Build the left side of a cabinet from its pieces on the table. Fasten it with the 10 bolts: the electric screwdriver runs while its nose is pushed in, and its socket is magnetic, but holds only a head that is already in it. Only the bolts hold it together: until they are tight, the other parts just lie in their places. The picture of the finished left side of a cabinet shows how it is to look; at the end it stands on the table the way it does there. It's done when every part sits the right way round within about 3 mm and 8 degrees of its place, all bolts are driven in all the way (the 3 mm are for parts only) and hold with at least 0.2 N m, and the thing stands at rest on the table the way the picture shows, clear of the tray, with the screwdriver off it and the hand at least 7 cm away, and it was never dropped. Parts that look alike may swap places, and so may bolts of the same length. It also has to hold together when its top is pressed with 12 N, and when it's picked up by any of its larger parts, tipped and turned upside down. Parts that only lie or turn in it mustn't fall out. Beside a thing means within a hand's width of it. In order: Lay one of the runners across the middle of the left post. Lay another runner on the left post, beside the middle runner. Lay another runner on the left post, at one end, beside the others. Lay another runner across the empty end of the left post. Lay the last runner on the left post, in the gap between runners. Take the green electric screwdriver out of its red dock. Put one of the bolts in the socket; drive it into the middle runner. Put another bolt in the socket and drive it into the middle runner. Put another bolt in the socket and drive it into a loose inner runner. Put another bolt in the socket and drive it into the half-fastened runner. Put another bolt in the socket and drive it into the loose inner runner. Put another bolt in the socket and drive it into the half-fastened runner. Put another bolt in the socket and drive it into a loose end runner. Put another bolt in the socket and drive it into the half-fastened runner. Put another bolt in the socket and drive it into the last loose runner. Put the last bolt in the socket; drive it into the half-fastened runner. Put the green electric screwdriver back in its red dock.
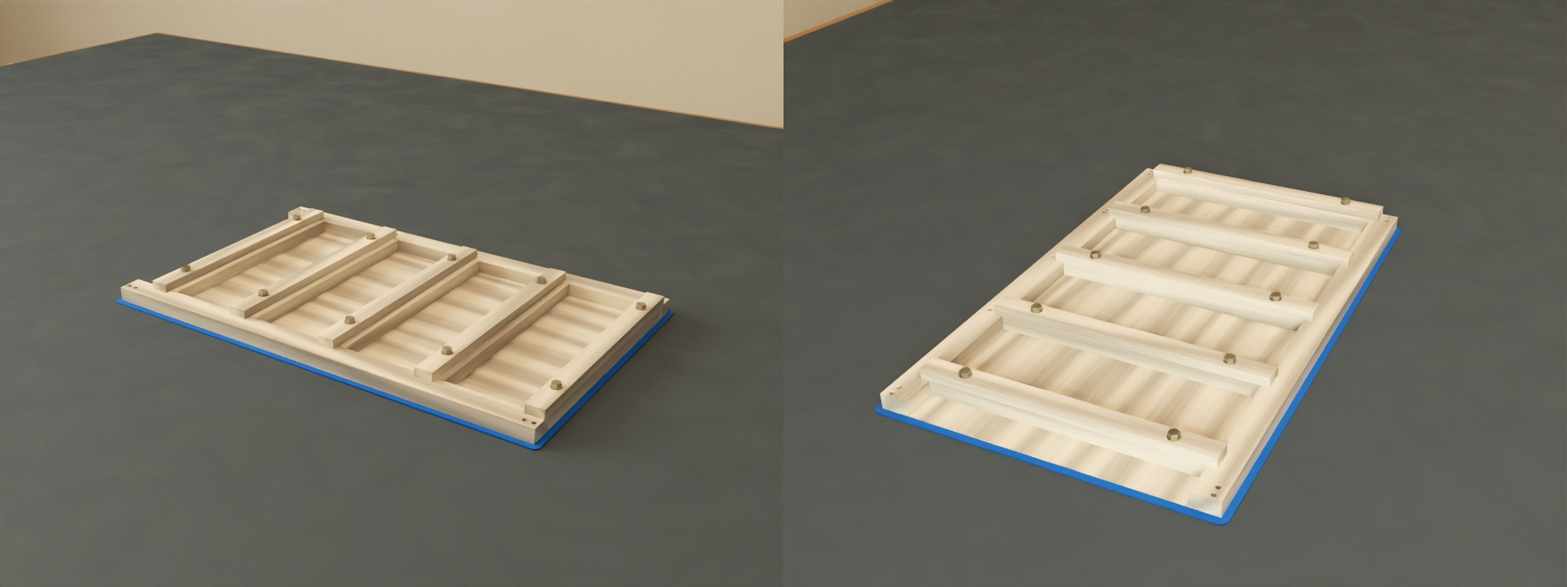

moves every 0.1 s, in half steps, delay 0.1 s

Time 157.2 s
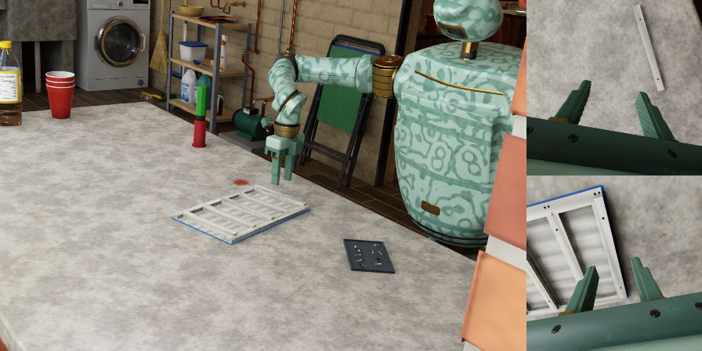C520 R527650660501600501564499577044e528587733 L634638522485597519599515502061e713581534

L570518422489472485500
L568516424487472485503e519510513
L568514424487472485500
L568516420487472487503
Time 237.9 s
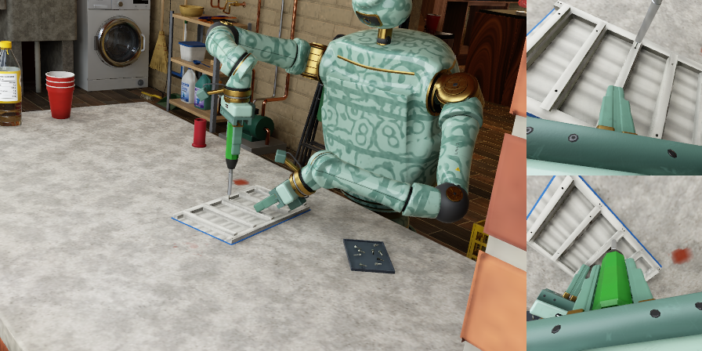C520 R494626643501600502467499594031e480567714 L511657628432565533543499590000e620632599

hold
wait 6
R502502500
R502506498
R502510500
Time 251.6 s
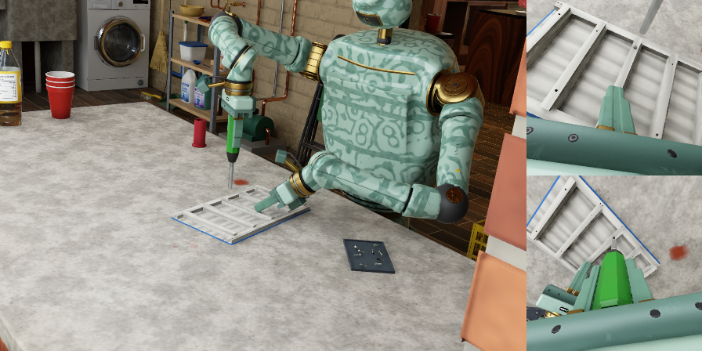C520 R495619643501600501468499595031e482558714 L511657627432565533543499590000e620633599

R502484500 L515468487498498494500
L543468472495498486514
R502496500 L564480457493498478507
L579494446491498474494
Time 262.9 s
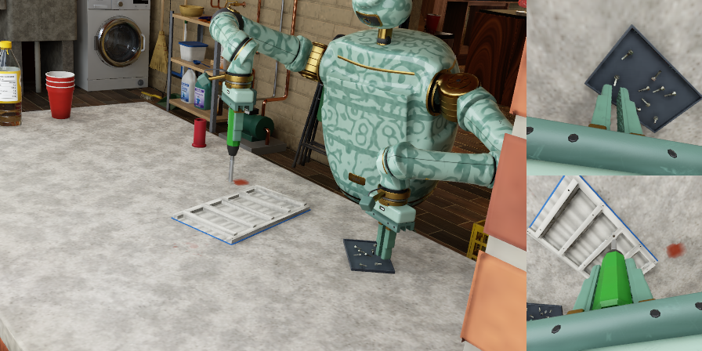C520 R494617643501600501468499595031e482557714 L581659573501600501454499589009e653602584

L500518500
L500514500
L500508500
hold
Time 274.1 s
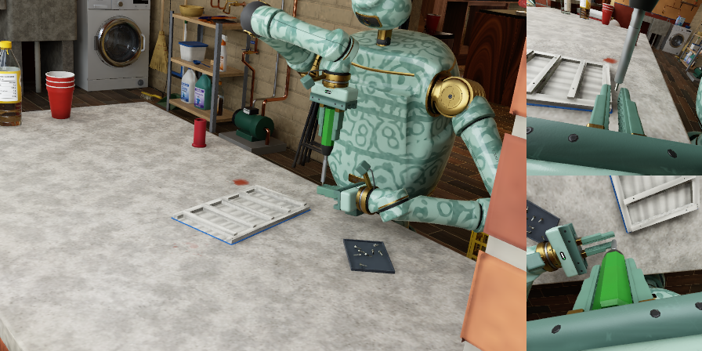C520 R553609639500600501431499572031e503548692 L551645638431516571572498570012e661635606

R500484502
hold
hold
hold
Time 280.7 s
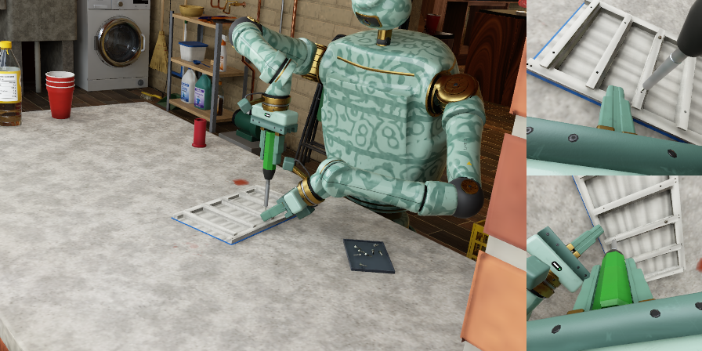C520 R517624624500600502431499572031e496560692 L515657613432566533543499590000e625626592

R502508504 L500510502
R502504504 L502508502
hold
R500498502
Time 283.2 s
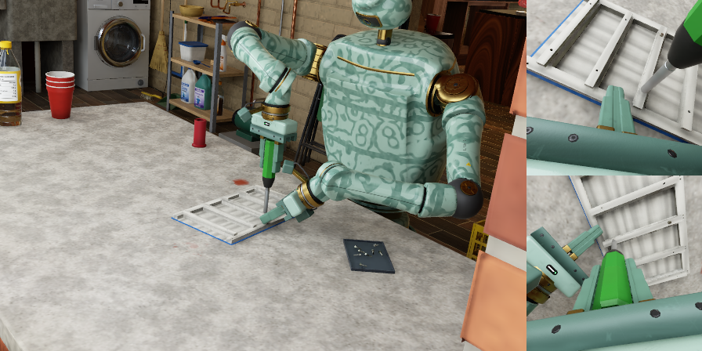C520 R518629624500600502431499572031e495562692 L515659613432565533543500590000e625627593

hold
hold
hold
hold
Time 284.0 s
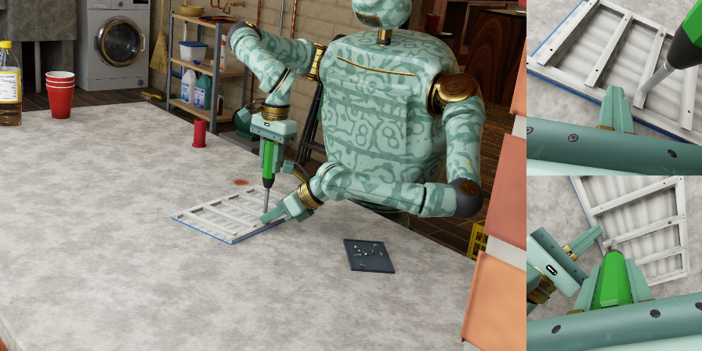C520 R517629624500600502431499572031e495562692 L514659613432565533543499590000e625626593

hold
R502510500
R500510500
R500508502500500500500
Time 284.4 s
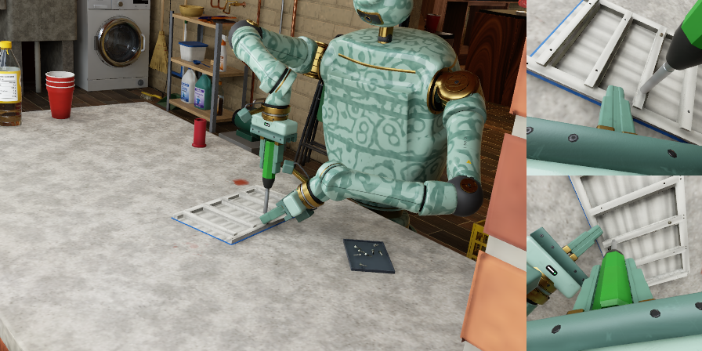C520 R518630624500600502431499572031e496562692 L515659614432565533543499590000e625626594

hold
R500508500
hold
R500510500
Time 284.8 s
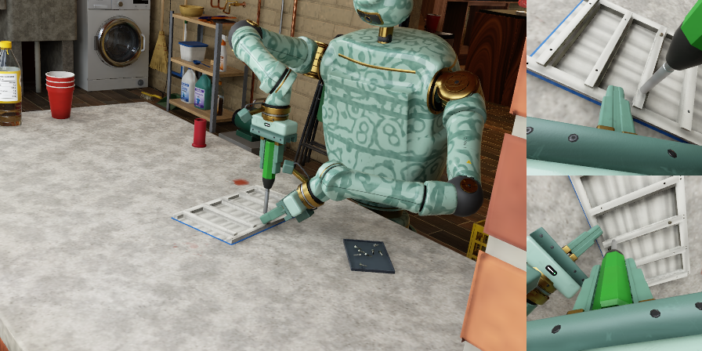C520 R518630624500600502431499572031e496562692 L515659614432565533543499590000e625626594

hold
hold
hold
hold
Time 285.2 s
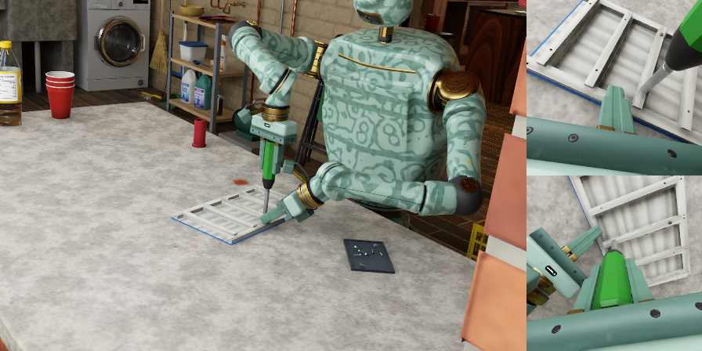C520 R518630624500600502431499572031e496562692 L515659614432565533543499590000e625626594

hold
R500510500
hold
hold
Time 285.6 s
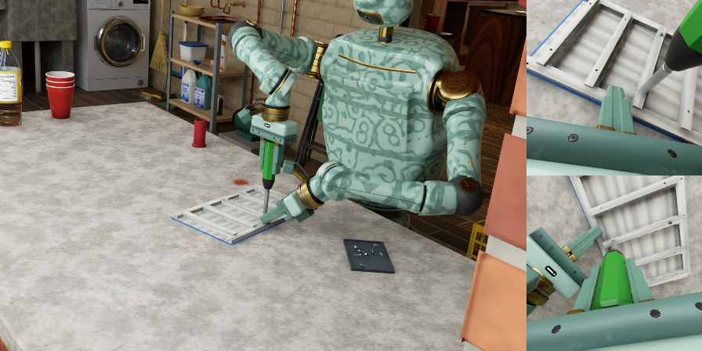C520 R518630624500600502431499572031e496562692 L515659614432565533543499590000e625626594

hold
hold
hold
hold
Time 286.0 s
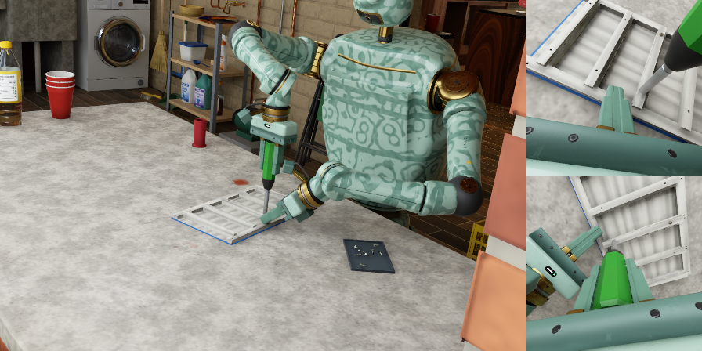C520 R518630624500600502431499572031e496562692 L515659614432565533543499590000e625626594

hold
R500510500
hold
hold
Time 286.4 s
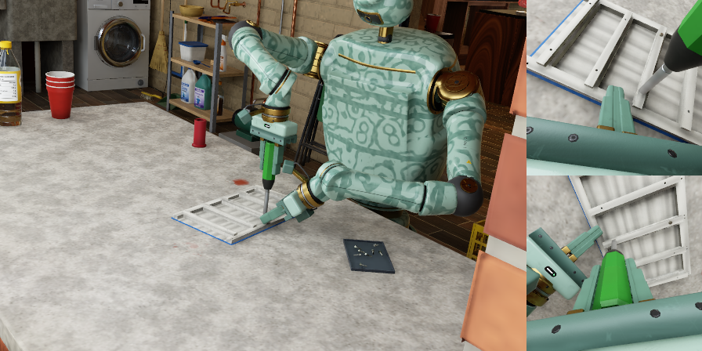C520 R518630624500600502431499572031e496562692 L515659614432565533543499590000e625626594

hold
hold
hold
hold
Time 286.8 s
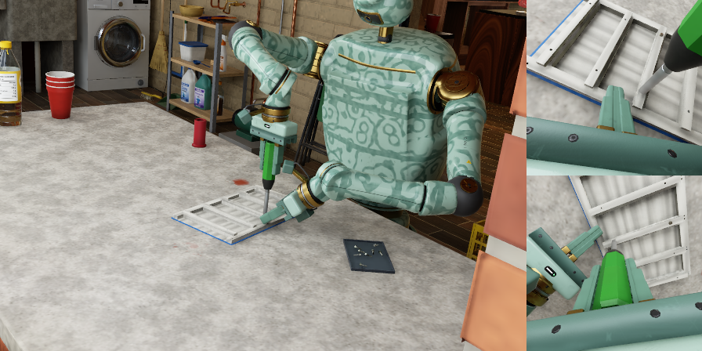C520 R518630624500600502431499572031e496562692 L515659614432565533543499590000e625626594

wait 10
R500510500
hold
hold
hold
hold
hold
hold
hold
Re500498498 Le500510500
hold
hold
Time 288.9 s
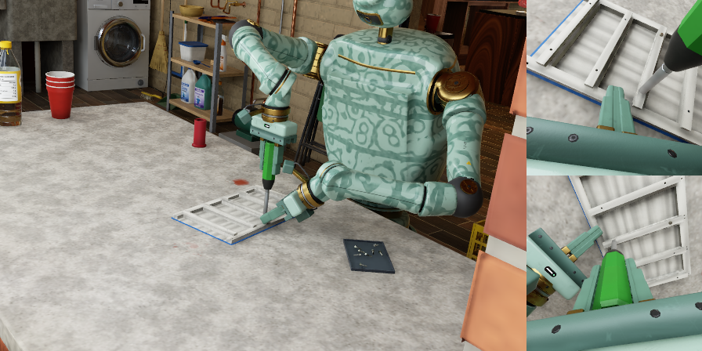C520 R518630624500600502431499572031e496561692 L515659614432565533543499590000e625627594

hold
hold
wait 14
R500504502
R500494502
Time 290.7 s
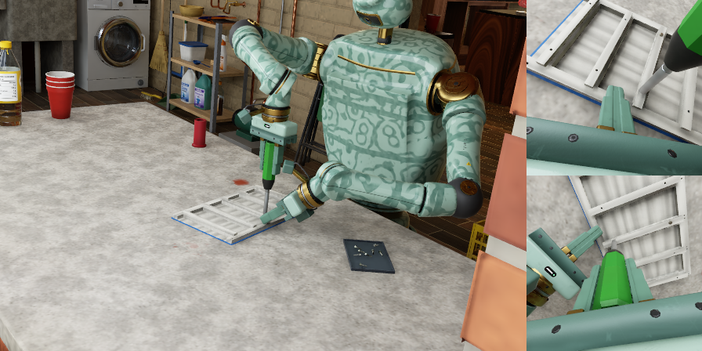C520 R518630624500600502431499572031e496561692 L515659614432565533543499590000e625627594

R500478500
R500462500
R502448500
R502450500
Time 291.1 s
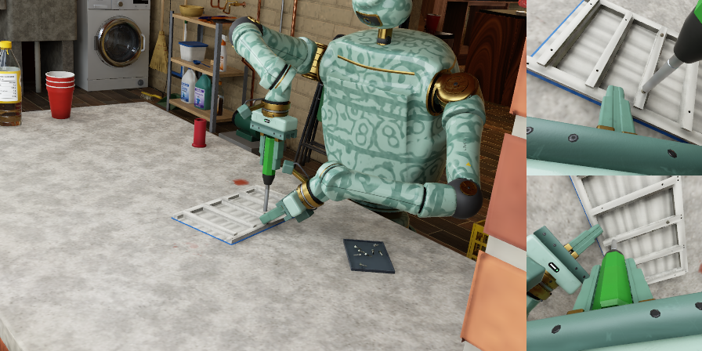C520 R518624624500600502431499572031e497557693 L514659613432565533543499590000e625627594

R502462500 L500494500
R502472502 L500480500
R500484502 L510464491500500496500
R500492502 L527458479497498488500
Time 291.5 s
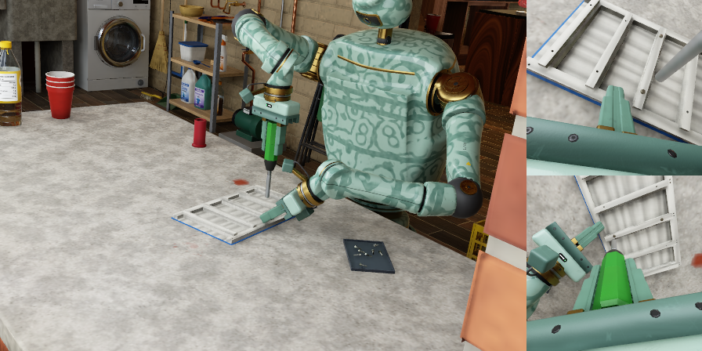C520 R518617624500600502431499572031e498554693 L515656613432566533543499590000e625625592

L548470463495494478500
L568488450494492470514
L579500442492490464507
L579504440492490462500
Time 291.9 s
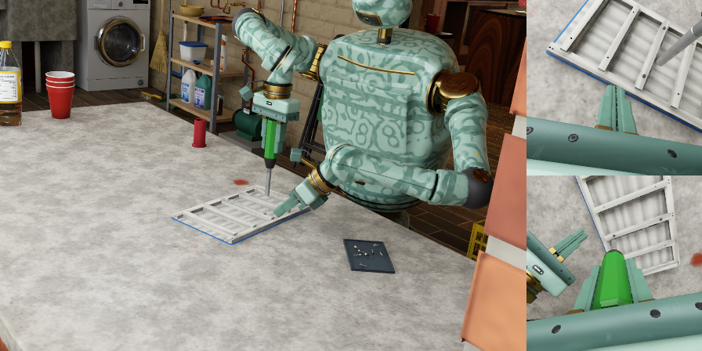C520 R518617624500600502431499572031e498554693 L527651604444578527538495593014e631614586

L579504438490490462500
L579504438490488464504
L583502438490488464500
L585502438488488465500
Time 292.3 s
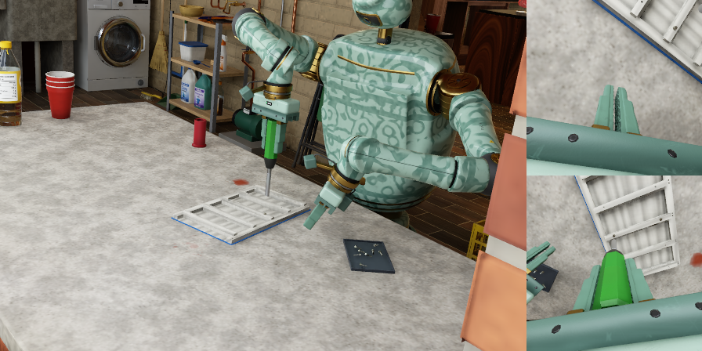C520 R518617624500600502431499572031e498554693 L544652590465592517527492596006e638605582

L585504438486488465500
L585502434486486465503
L579504440488488467500
L570506450488490471500
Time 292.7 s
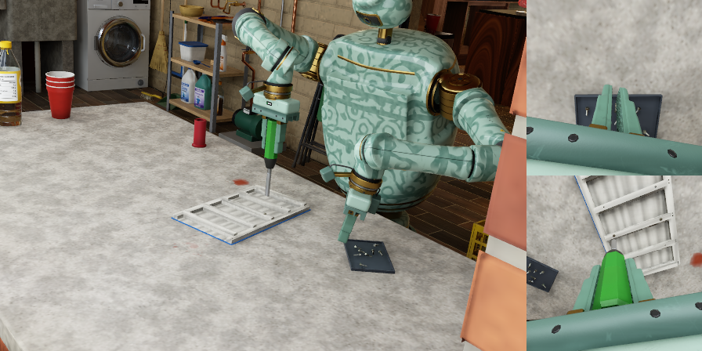C520 R518617624500600502431499572031e498554693 L563652576488599506516496599008e643597581

L550510465491492480500
L527516481493496488500
L514514491
hold
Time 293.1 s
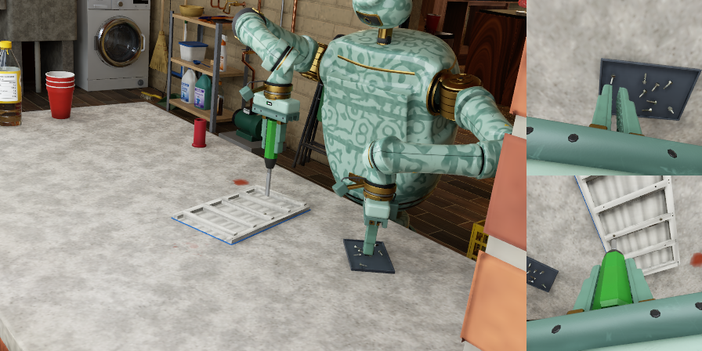C520 R518617624500600502431499572031e498554693 L572655570501600500511499599008e644596581

L502500502
hold
hold
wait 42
L500498502500498500500
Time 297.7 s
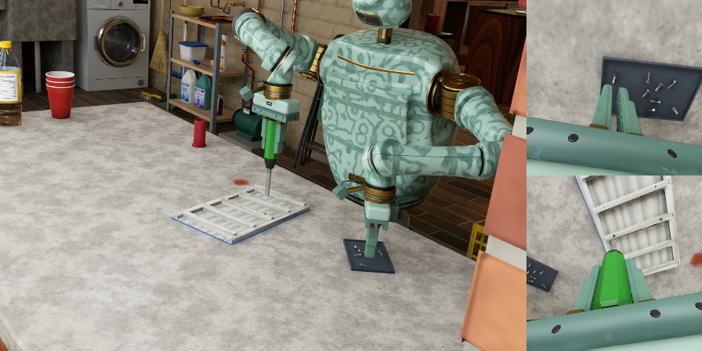C520 R518617624500600502431499572031e498554693 L572655570501600500511500599008e644596581

L500490502500488500500
L498482502500476500500
L496484506500450500500
L495492510500426500500
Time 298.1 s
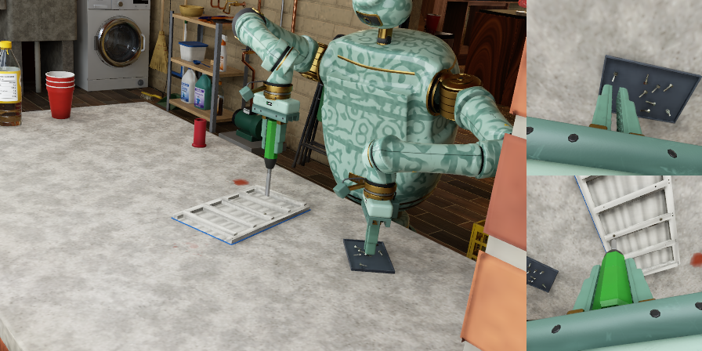C520 R518617624500600502431499572031e498554693 L572653570501600501489499599008e644596581

L495498512500412500500
L495498512500408500500
L495498514500408500500
L495498514500406500500
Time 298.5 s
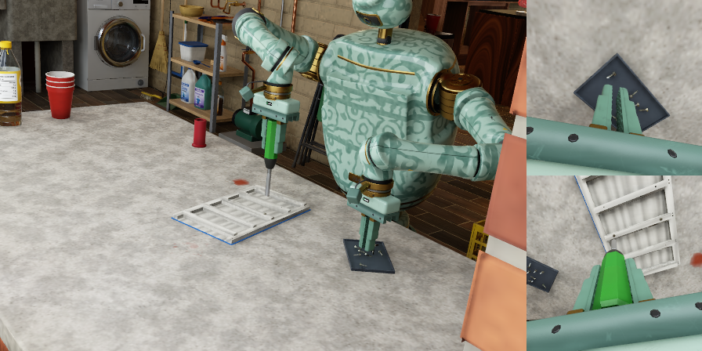C520 R518617624500600502431499572031e498554693 L571653573500600501428499569008e643599581

L495498514500406500500
L497498512500406498500
L495498512500406498500
L495500514500406500500
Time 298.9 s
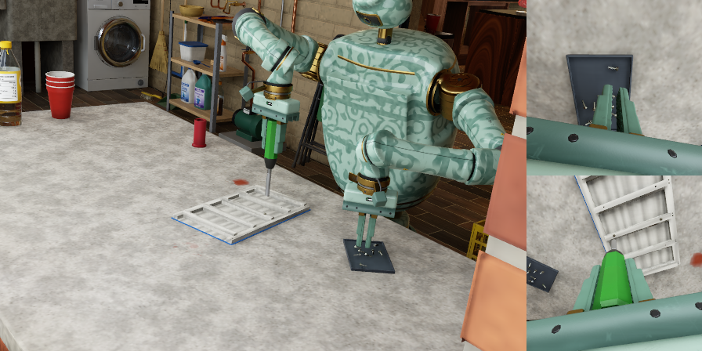C520 R518617624500600502431499572031e498554693 L570653576500600501400500504008e641603582

L495500514500406500500
L495498512500408500500e494508502
L495498512500408500500e494498498
L495498514500406500500e494498498
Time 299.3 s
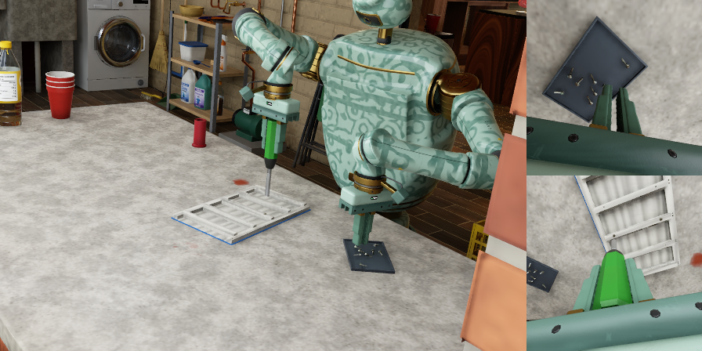C520 R518617624500600502431499572031e498554693 L568653579499600500423499437008e640605583

L495500514500406500500e494500500
L495500514500408500500e494500500
L495502512500418500500e494500500
L496506508500434500500
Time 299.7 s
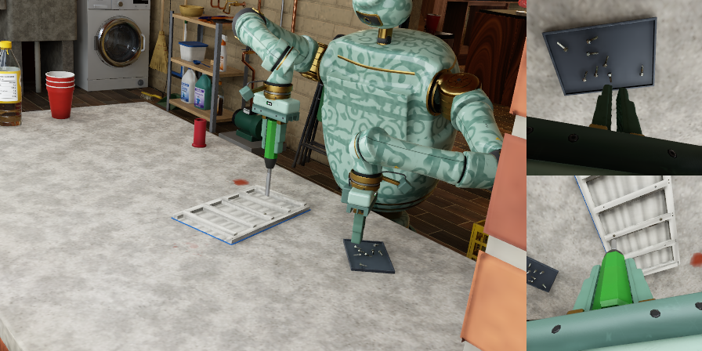C520 R518617624500600502431499572031e498554693 L566653582499600499480499402008e638606583

L498510506500456500500
L500514504500476500500
L500510502
hold
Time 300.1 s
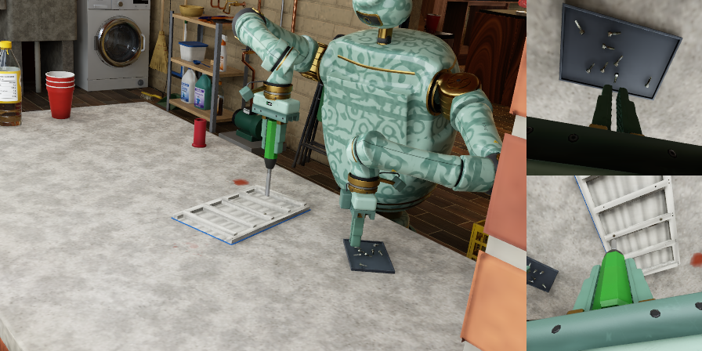C520 R518617624500600502431499572031e498554693 L566656583499600499503499400008e638608584

L500498502500500500500
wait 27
L502500500
L502510500
L502520502500502500500
L502524502500504500500
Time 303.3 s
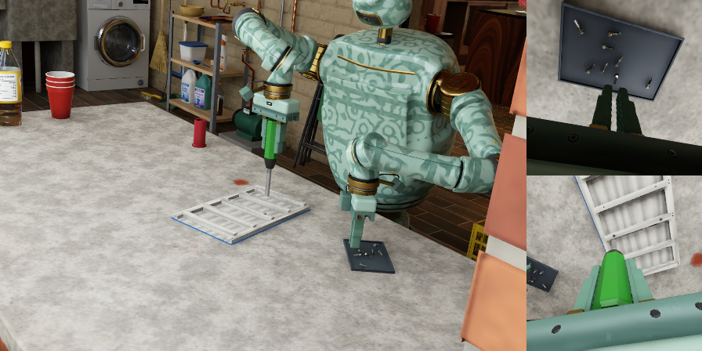C520 R518617624500600502431499572031e498554693 L566658583499600499503499400008e638609584

L502522500
L502516498
L500510500
L500504502
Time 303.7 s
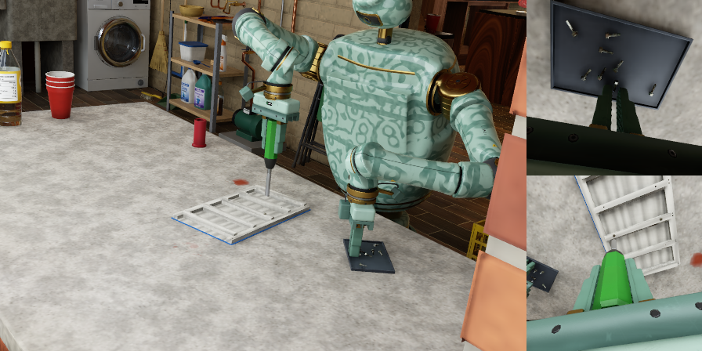C520 R518617624500600502431499572031e498554693 L566662583499600499501499400008e638611585

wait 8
L502500502
hold
hold
L502500502500500500492
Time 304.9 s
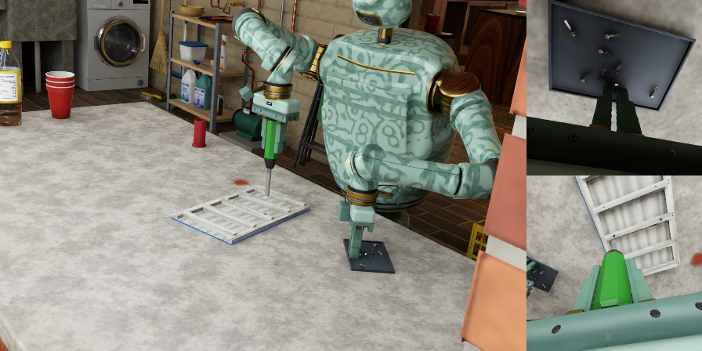C520 R518617624500600502431499572031e498554693 L566662583499600499501499400008e638611585

hold
hold
hold
hold
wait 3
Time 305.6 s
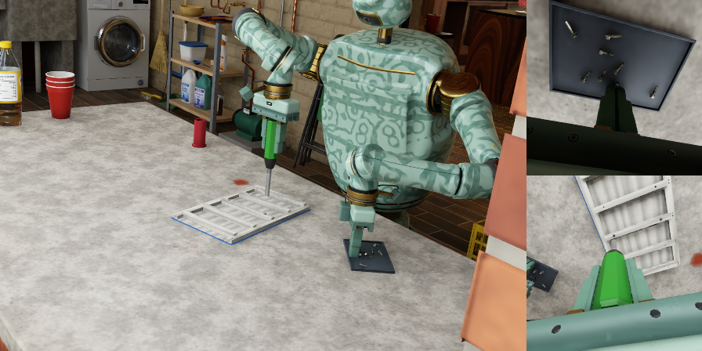C520 R518617624500600502431499572031e498554693 L566662583499600499501499400002e639611585

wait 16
L500494500
L500480500
L498464508502514504500
L497450520509538510500
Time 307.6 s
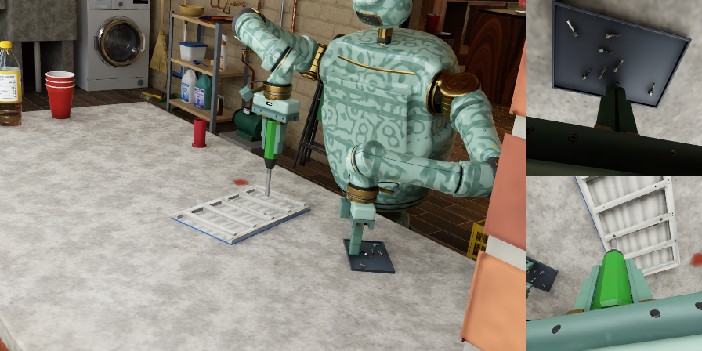C520 R518617624500600502431499572031e498554693 L566658583498600500497500400002e639609584

L496456532513558517500
L492476540515570523500
L490492543513576527500
L490496543510578534500
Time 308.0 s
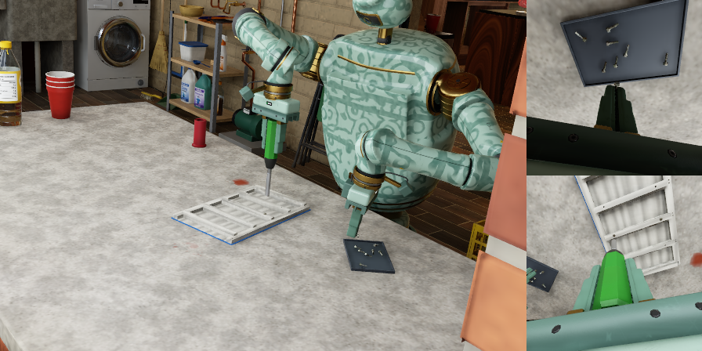C520 R518617624500600502431499572031e498554693 L565652591485598514447504415002e643608584

L490494543506578538500
L488492543504576540500
L488492545500574542500
L488494545496572544500
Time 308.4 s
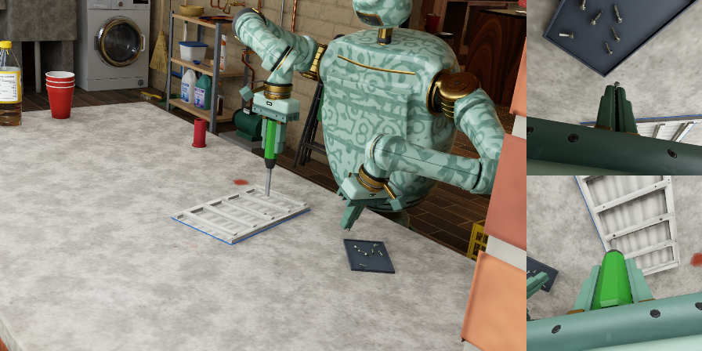C520 R518617624500600502431499572031e498554693 L562651600469590530410483459002e649610586

L488494545494570546500
L490492543493568550500
L490492541491566553500
L490492543487564557500
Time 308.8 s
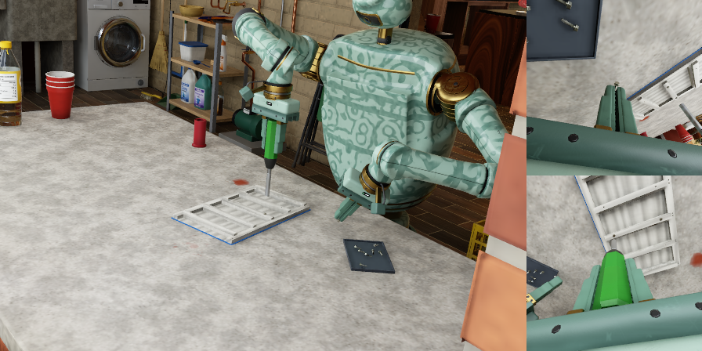C520 R518617624500600502431499572031e498554693 L559650609457579544415448511002e654612588

L490490543485560559500
L490490541483556561500
L490490541479554565500
L492490540477552567500
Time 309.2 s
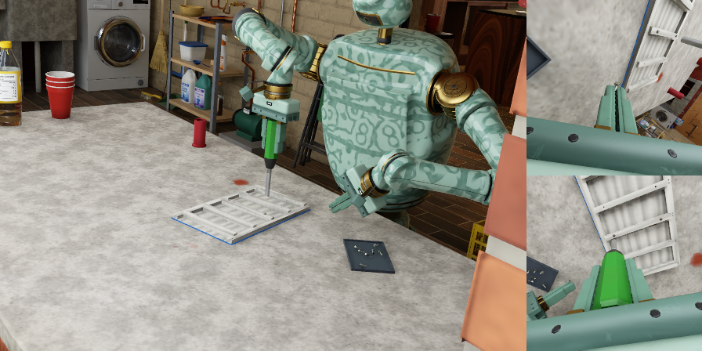C520 R518617624500600502431499572031e498554693 L556649618446563556461423550002e658616591

R506492504 L492488540475548567500
R512484505 L492490540474542569500
R527478513 L492490542472538572500
R547476524 L490490541472536572500
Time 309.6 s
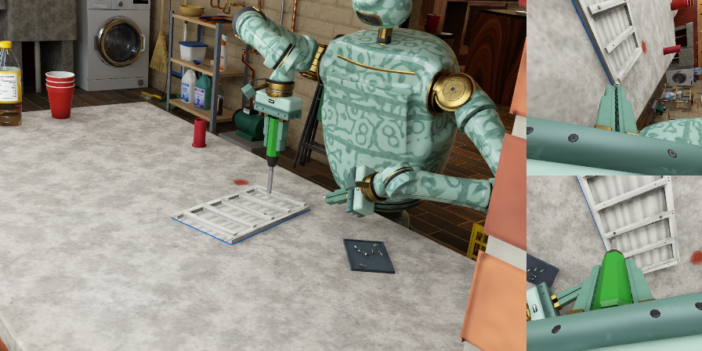C520 R521614625500600502431499572031e498552694 L554646627438545564522431569002e661622595

R562474529 L492490540470532572500
R570474530 L492488540470526576500
R576472532 L494490538472522570500
R578472534 L496494532473516561500
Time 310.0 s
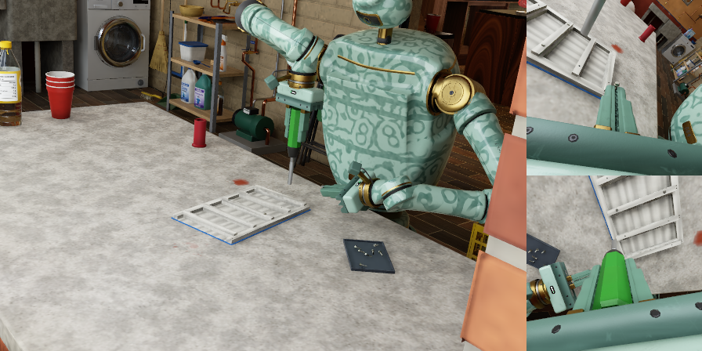C520 R536609632500600501431499572031e500547695 L551644636433525570564473572002e661631602

R572476532 L495498524478510547500
R561484527 L497504516487506529500
R549494519 L498506508495502514500
R537504514 L500502502498500506500
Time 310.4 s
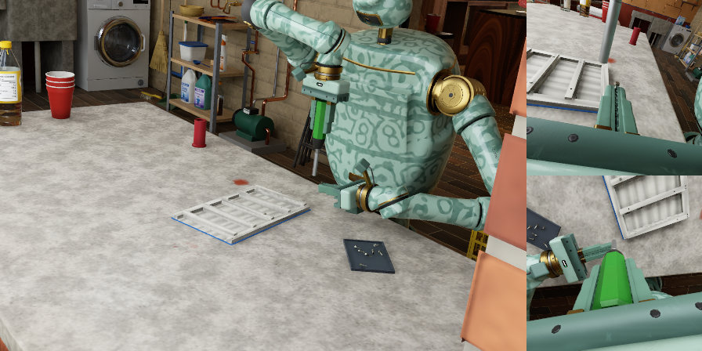C520 R549606638500600501431499572031e504544694 L550644639431516571572498570002e661636607

R525510511
R510514505
R502512502
hold
